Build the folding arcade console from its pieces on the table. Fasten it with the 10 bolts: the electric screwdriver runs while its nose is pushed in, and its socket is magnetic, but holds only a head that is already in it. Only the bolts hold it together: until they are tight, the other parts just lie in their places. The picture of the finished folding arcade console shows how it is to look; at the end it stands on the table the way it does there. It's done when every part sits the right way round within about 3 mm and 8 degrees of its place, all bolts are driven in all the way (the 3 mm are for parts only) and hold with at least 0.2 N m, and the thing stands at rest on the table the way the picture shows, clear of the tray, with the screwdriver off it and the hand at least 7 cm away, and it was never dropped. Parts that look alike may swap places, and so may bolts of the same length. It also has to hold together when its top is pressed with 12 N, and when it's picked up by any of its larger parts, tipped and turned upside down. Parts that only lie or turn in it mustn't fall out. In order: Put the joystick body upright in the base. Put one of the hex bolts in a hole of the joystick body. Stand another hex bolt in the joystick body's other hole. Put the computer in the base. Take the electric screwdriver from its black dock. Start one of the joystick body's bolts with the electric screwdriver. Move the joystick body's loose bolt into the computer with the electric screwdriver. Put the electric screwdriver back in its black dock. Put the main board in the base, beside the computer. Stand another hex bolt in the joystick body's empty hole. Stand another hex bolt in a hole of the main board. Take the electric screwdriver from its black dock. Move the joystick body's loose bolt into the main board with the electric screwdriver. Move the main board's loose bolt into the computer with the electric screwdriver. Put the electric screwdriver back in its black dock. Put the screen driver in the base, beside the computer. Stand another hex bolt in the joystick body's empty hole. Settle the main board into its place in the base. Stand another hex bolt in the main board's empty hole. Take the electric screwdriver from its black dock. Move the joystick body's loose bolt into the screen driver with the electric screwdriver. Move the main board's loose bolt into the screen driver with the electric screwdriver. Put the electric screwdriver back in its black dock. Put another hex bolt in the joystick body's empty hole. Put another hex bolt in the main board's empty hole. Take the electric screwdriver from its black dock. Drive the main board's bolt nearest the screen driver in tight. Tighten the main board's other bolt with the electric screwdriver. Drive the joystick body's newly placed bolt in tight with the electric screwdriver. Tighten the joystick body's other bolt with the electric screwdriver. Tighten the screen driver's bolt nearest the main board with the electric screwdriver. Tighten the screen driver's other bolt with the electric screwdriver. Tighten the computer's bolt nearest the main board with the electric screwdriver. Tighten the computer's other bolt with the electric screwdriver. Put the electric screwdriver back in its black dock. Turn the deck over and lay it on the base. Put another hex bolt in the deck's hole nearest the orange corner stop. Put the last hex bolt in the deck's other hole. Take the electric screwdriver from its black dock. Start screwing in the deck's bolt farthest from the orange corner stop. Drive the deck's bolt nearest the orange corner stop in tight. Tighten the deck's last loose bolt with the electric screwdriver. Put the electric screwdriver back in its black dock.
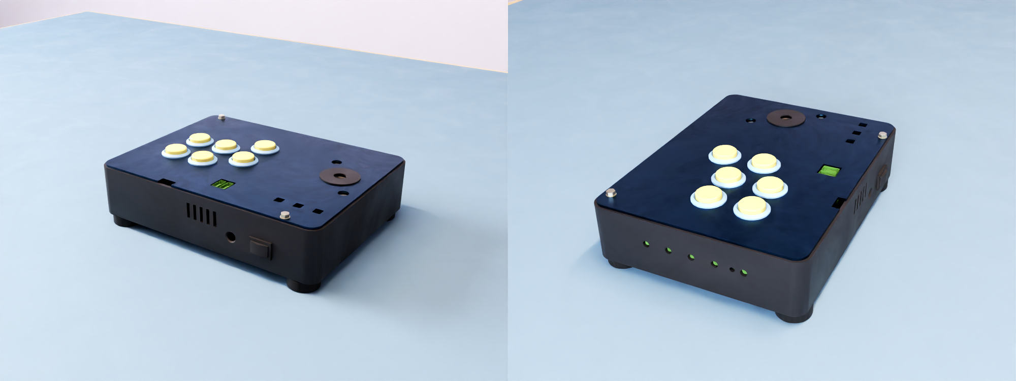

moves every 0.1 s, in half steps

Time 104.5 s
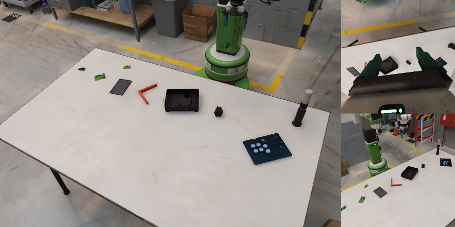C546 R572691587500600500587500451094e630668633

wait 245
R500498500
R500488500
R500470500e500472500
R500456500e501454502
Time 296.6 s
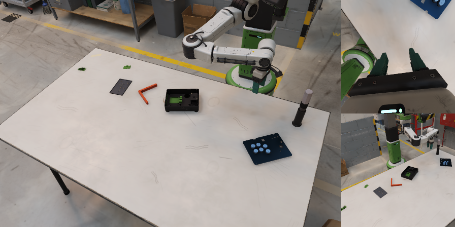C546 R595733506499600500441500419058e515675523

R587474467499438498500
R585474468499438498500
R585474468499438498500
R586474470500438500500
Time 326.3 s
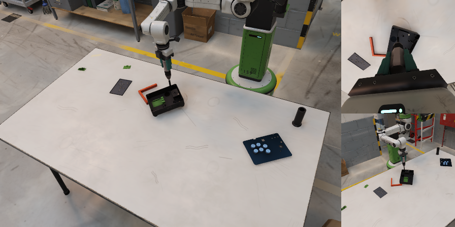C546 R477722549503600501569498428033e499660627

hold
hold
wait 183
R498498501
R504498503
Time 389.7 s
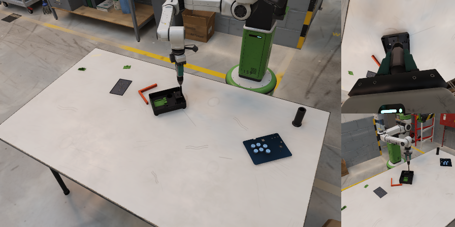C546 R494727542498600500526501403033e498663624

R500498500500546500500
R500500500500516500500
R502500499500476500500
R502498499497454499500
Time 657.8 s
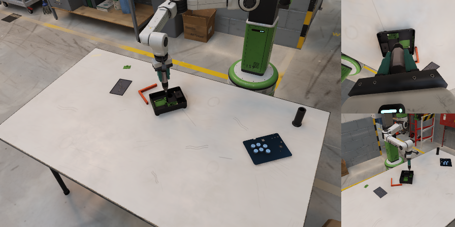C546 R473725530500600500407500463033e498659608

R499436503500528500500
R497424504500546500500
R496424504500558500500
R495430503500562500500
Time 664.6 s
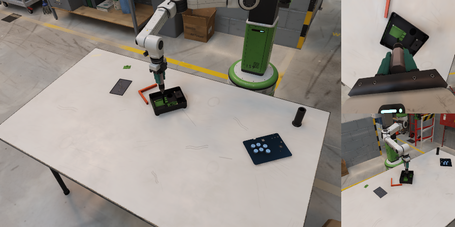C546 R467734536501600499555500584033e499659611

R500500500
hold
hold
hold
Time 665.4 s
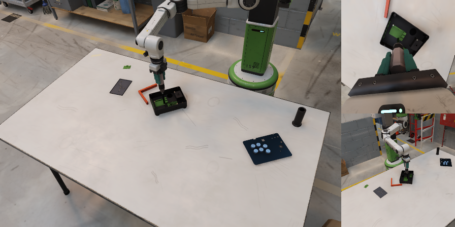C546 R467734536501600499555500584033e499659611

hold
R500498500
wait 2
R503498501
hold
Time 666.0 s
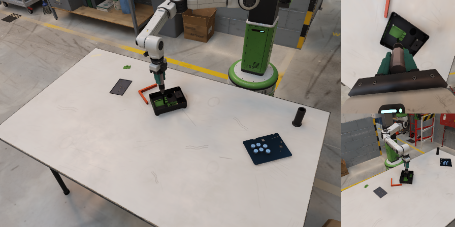C546 R468735536501600499555500584033e499659611

R501500502
hold
hold
R500498500
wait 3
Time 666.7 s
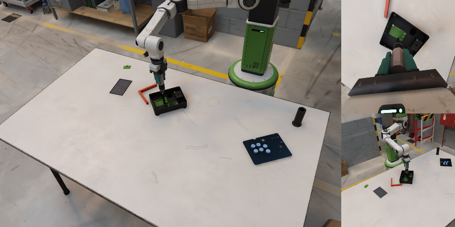C546 R467735536501600499555500584033e499660611

hold
hold
hold
hold
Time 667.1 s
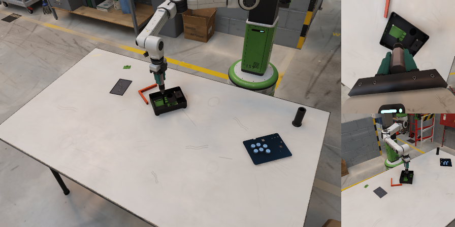C546 R467735536501600499555500584033e499659611

R502496499
hold
R500494500
hold
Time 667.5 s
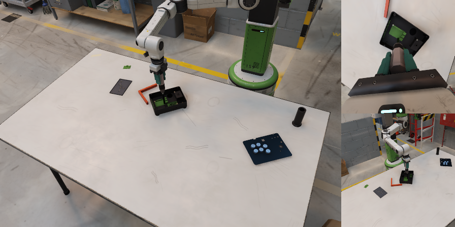C546 R468735536501600499555500584033e499659611

hold
R501498502
R500500500
hold
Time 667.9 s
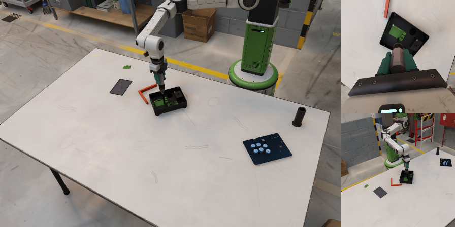C546 R467735536501600499555500583033e499659611

R502498499
R503498501
hold
hold
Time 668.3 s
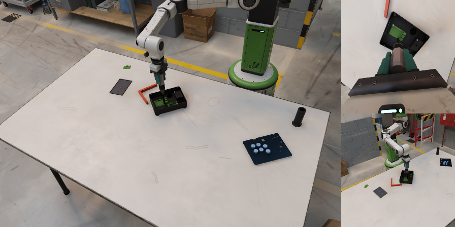C546 R468735536500600499555500584033e499660611

R500498500
hold
hold
hold
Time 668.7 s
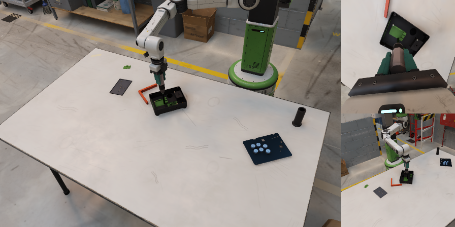C546 R468735536500600499555500584033e499660611

R500500500
R500502500
R500504500
R501504502
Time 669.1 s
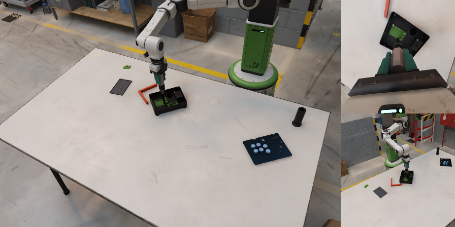C546 R467735536501600499555500584033e499660611

R501504502
R501506502
hold
R500506500
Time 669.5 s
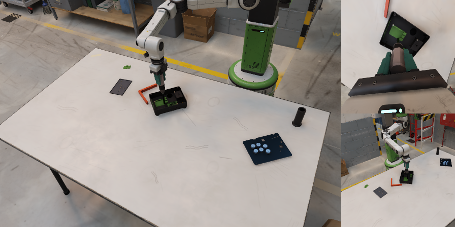C546 R468736536501600499555500584033e499660611

hold
R502506499
hold
hold
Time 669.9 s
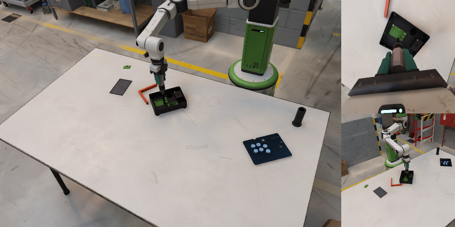C546 R468736536500600500555500584033e499660611

hold
hold
R501504502
R501500502
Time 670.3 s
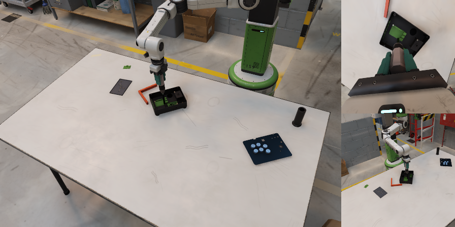C546 R468736536500600500555500584033e499660611

hold
R500498500
hold
hold
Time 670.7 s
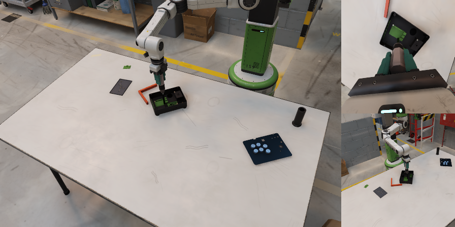C546 R468735536501600500555500584033e499660611

hold
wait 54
R500502500
hold
R498502501499500498500
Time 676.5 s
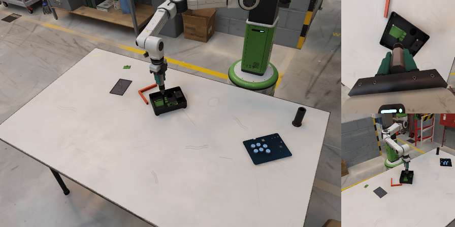C546 R467736536501600500555500584033e499660611

R493502504499500494500
R483502506496500488500
R477504507496500484500
R471506508497500481500
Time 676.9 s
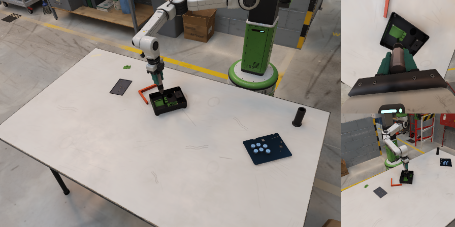C546 R464736537509600497555498584033e499662610

R466508508496500479500
R466510508495500478500
R469510509496500479500
R474508506498500483500
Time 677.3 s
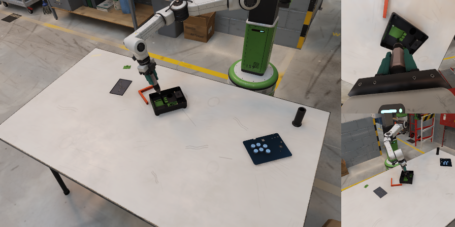C546 R457737539525597493554492584033e499668601

R482506505498500487500
R490504503
hold
R498498501
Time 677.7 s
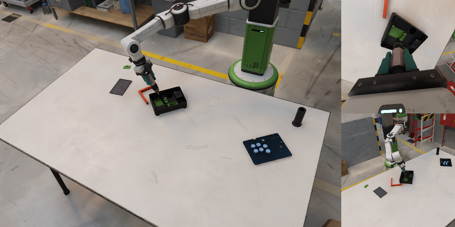C546 R454738539531595492553489584033e500670595

R498494501
R496488502
R495482503
R493472504
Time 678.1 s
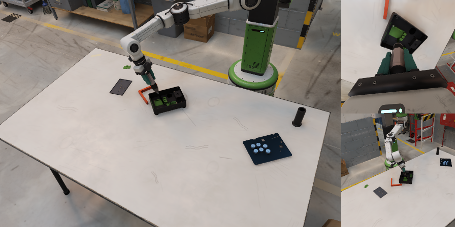C546 R454736539530595493554489584033e499669596

R494462501
R504448500499498498500
R517442498498496501500
R541456488499494503500
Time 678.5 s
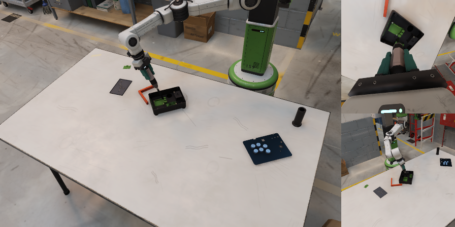C546 R455727539530595493552490585033e499664598

R565474478499494503500
R581486474497492504500
R588486478497492504500
R594486477497490504500
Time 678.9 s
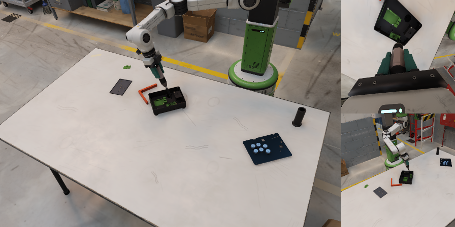C546 R470723535527596493548493587033e498661608

R599486474499490503500
R603486473499490503500
R602486471497490504500
R600484472497490504500
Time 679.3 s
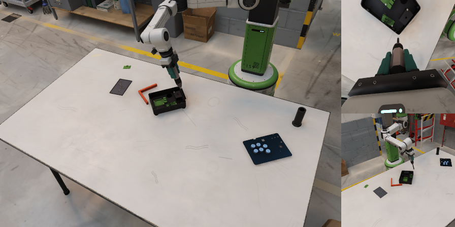C546 R492721529524597494541495591033e499658612

R598482473497490504500
R598482473499490503500e498494483
R598482473499490503500
R600484472499490503500
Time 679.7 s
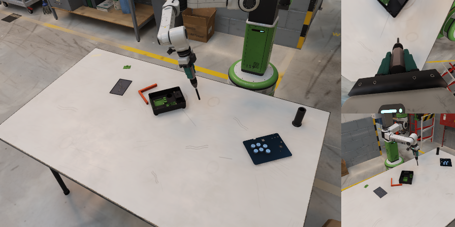C546 R513718523521598495535497594033e498656609

R599482470498490505500
R599488470498490505500
R598486473499490503500
R597486475499490503500e502492438
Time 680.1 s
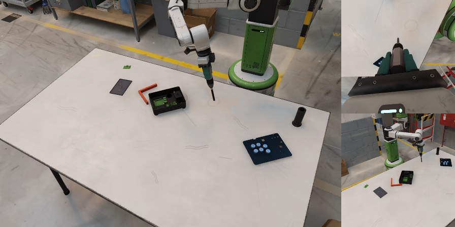C546 R534715517518598496528499596033e498652598

R597486475500490504500
R600486476500490504500
R600488476500490504500
R600484476499490503500
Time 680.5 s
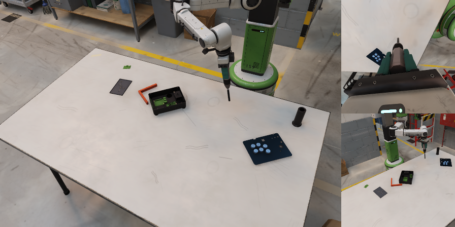C546 R555713512514599497521500598033e501649582

R600484476499490503500
R602484475500490504500
R601486473500490504500
R596486474500490504500e549490406
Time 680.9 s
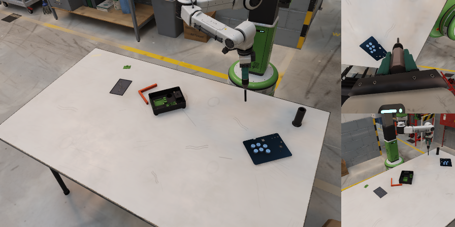C546 R577710506511599498513501599033e508645562

R595486474499490503500
R599486474499490503500
R603486473500490504500
R602488471500490504500
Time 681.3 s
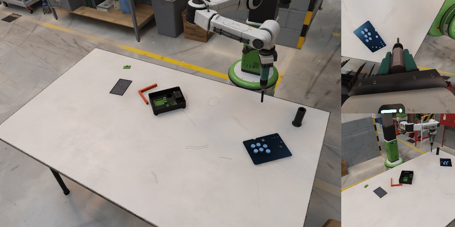C546 R598708501508600499506501600033e522643542

R603488473500490504500
R602488475500490504500
R602488475500490504500
R598488473499490503500
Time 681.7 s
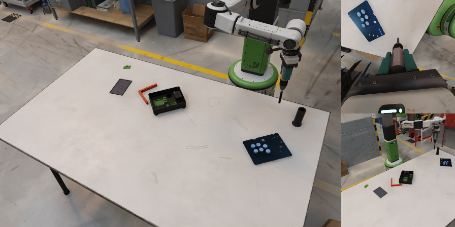C546 R620706495504600500498500600033e541640526

R596486472499490503500
R587488476499490503500
R577490479500492504500
R565494483499494503500
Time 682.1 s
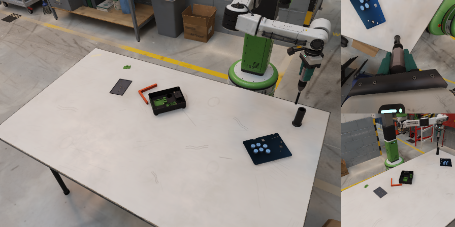C546 R639704489502600500491500600033e560639516

R556500487499494503500
R534510492e536516486
R514516497500498500500
hold
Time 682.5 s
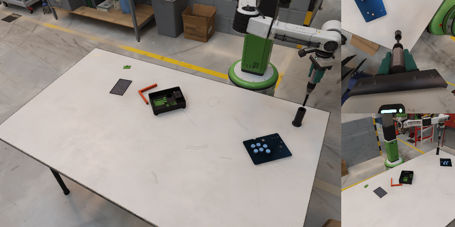C546 R647707487500600500488500599033e569642513

R500502500
hold
hold
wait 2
R501498502
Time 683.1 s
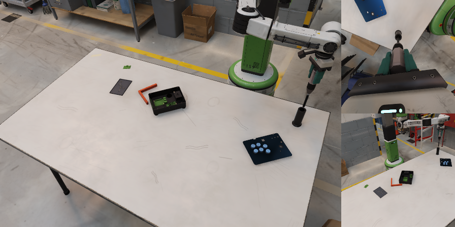C546 R647707487501600500488500599033e568642513

R500512500
R500530500
R498554501
R501570502
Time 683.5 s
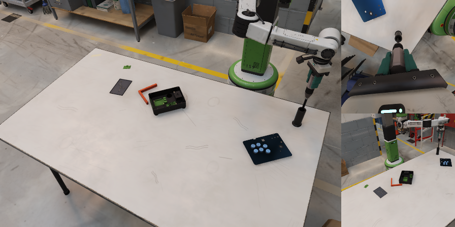C546 R647716487501600500488500599033e569646513

R501578502
R501574502
R499560503
R498546501
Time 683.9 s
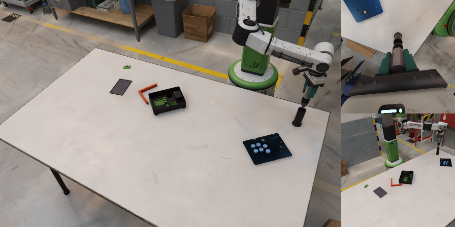C546 R647731488501600500488500599033e570655512

R500536500
R500530500
R501524502
R501518502
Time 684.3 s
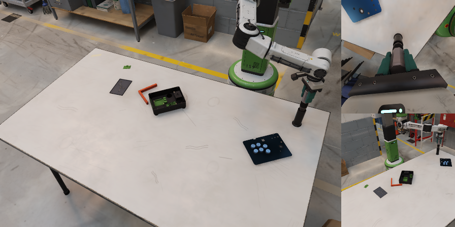C546 R647738488501600500488500599033e570659512

R499510503
hold
hold
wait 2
R500502500501500502517
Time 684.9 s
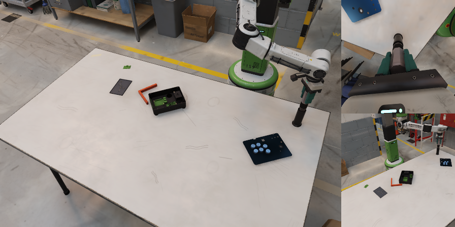C546 R647739488501600500488501599033e570659512

hold
hold
hold
hold
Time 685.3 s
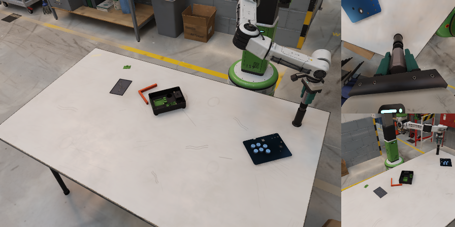C546 R647739488500600500488500599041e571659512

hold
hold
hold
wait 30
R498494501
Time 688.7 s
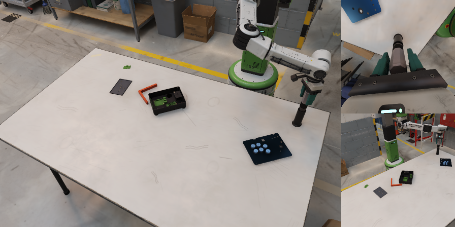C546 R647739488500600500488500599050e571660512

R498478501
R500460500
R500444500
R500434500
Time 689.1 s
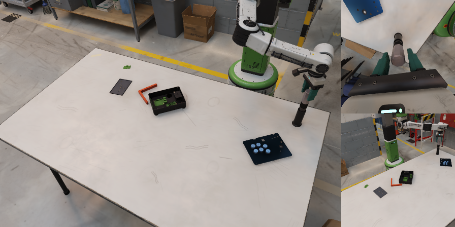C546 R647730488500600500488500599050e570655512

R500432500
R501440502
R501458502
R501474502
